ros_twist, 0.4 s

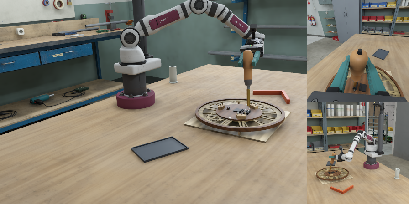R 466 107 201, 29 -94 -20, -96 -27 -10, 34. Camera 939 -892 428, -65 69 -31, 74 67 -6

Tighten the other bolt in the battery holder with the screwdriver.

twist: {linear: {x: 0.056, y: -0.129, z: 0.067}, angular: {x: 0.48, y: 0.33, z: -0.02}}
gripper: {position: 0.000}
